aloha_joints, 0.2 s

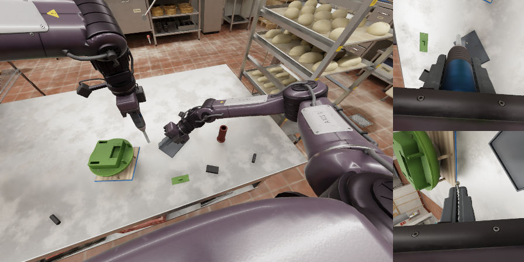R joints 77 37 -108 87 -21 24 -29, 510 18 103, 0 80 -60, -9 -60 -80, 2. L joints 128 15 -118 93 -71 35 75, 495 59 309, 0 1 -100, 100 1 0, 34. Torso joints 734. Base. Head -18 53. Camera 128 -24 676, 57 -19 -80, -31 -95 0
[2.228, 0.271, -2.067, 1.630, -1.237, 0.605, 1.308, 0.31, 1.349, 0.640, -1.888, 1.521, -0.367, 0.423, -0.498, 0.01, 0.734, 0.000, 0.000, 0.000, -0.317, 0.924]

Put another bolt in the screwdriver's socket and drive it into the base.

[2.230, 0.270, -2.066, 1.629, -1.238, 0.607, 1.307, 0.00, 1.345, 0.661, -1.944, 1.549, -0.211, 0.470, -0.854, 0.00, 0.734, 0.000, 0.000, 0.000, -0.317, 0.924]
